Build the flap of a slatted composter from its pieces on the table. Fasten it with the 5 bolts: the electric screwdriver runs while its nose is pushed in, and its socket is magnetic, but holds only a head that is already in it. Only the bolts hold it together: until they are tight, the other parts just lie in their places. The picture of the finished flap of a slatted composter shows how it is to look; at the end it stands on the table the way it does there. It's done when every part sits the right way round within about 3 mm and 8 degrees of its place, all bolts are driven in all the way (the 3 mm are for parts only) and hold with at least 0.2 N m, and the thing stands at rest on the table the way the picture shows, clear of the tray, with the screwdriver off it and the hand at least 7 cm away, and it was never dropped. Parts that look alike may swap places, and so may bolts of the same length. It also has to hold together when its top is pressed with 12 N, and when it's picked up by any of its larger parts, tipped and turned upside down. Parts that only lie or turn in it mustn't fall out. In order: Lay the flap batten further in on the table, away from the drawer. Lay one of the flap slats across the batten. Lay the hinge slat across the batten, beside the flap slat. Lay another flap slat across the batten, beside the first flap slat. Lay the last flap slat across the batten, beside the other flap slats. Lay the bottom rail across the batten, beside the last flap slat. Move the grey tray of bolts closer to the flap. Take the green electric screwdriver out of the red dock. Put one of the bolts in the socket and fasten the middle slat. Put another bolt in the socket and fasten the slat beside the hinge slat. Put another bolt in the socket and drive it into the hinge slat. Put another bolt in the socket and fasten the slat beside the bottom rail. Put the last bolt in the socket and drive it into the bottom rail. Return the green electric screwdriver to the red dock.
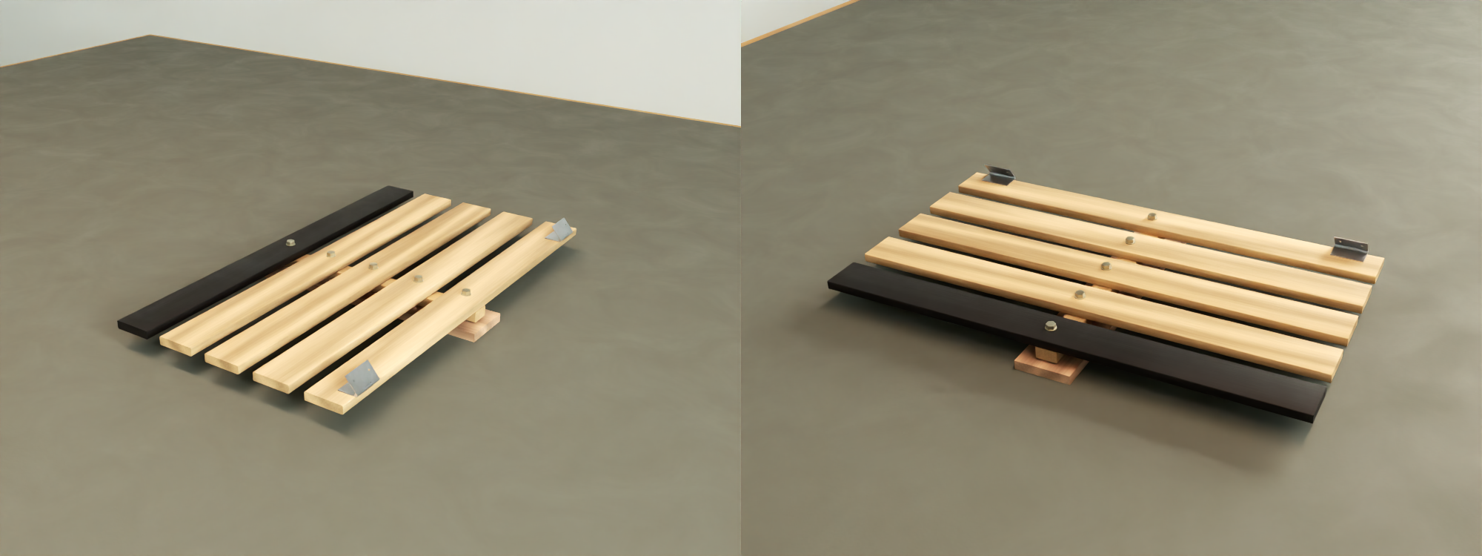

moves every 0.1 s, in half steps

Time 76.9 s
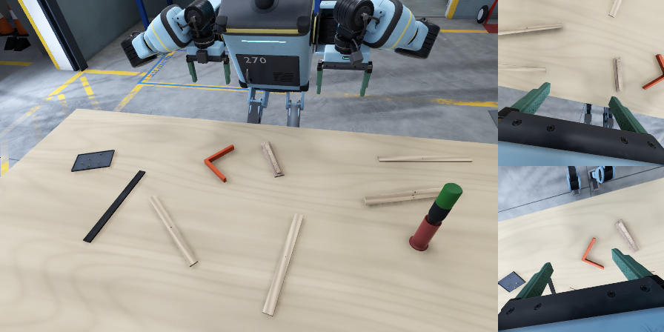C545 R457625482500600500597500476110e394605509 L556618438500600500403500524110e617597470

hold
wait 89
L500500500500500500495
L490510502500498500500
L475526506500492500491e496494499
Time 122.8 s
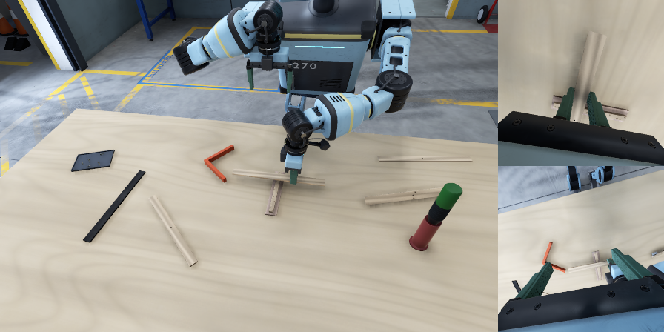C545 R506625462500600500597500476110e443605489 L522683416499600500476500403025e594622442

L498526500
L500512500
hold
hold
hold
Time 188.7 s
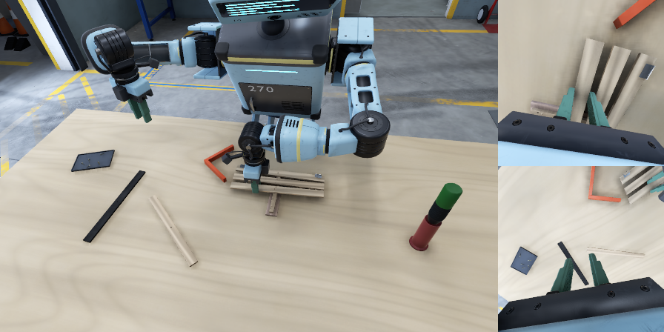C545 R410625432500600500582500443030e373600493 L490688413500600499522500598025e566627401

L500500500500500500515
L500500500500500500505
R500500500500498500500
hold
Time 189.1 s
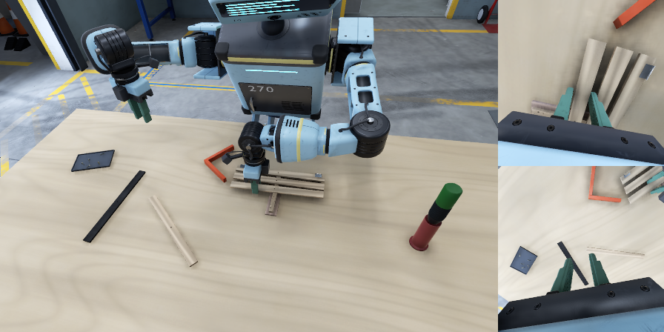C545 R410624432500600500583500444030e373600493 L490688413500600500522500598030e566627401

R500500500500500502504
R502508487 L500498500
R509518470500500500503 L500494500
R516530451 L500486498
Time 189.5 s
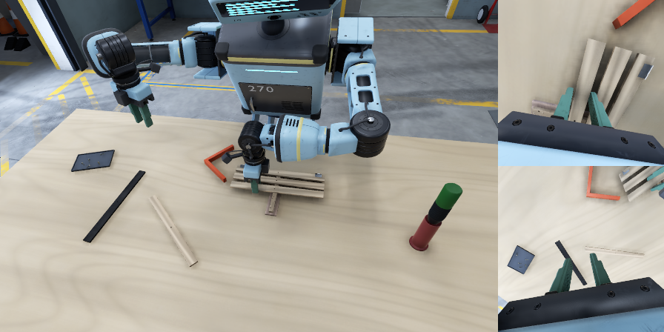C545 R411627428500600500583500444033e374600490 L490687413500600499522500598030e566626401

R521540434 L502478500
R524546425 L502464500
R523546423500500500504 L500448498
R523546423 L500448498
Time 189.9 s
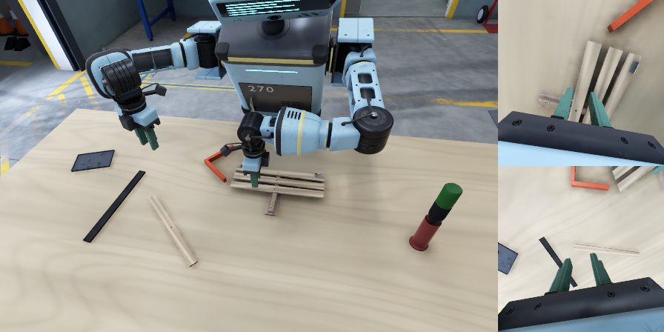C545 R416637412500600501583501444037e378603478 L490679413500600499522501598030e567623400

R527550422498500500505e530510440 L500462500
R527552422 L500480500
R525548419 L500492500
R523544423
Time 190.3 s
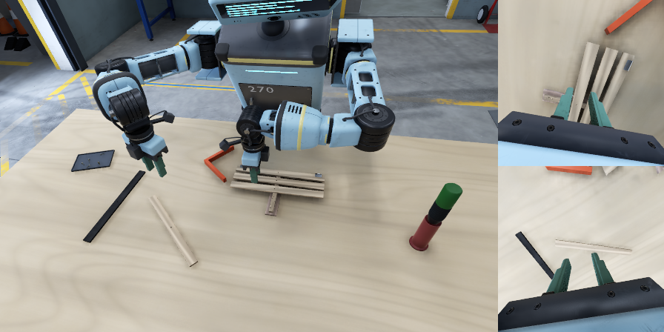C545 R422647395500600501583501444039e386606464 L490675413500600499522501598030e566620399

R522542429498500500503
R517534444
R512526461
R507514479
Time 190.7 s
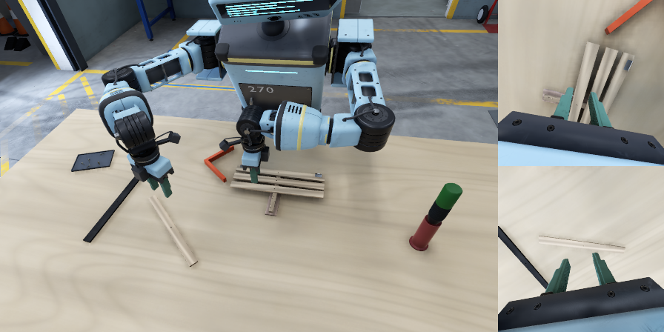C545 R425654385500600500583501444042e393609455 L490675413500600499522500598030e566620399

hold
R500500498
hold
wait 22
R502502498500496500500
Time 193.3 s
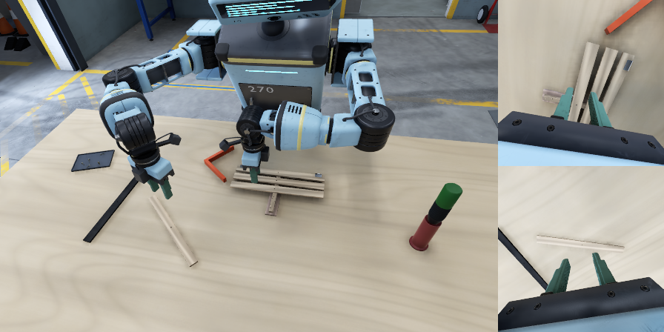C545 R425654384500600500583500444042e394609454 L490675413500600499522500598030e566620400

R503514491500484500500
R506528485500468500503e510506490
R507542479500452500500
R507548472500440500496
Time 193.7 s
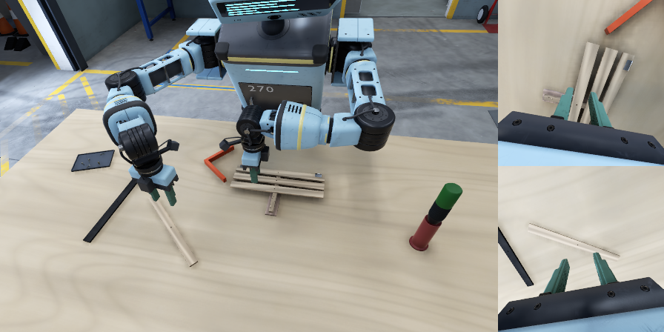C545 R426661381500600500595500469045e396611452 L490675413500600500522500598030e566620400

R509556468500436500500
R510556466500434500500
R511556470500434500500
R511554472498434500500e529518479
